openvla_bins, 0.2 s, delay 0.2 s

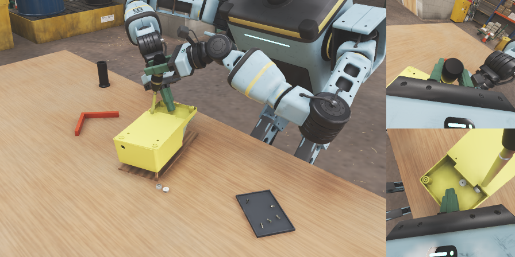R -70 -67 1195, 32 95 3, -81 29 -50, 0. L -117 -171 1055, -92 16 35, 19 -60 78, 32. Base. Camera 656, 0 -86 -51

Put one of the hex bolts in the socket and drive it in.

128 128 129 128 128 128 0 129 127 129 125 127 130 2 128 128 128
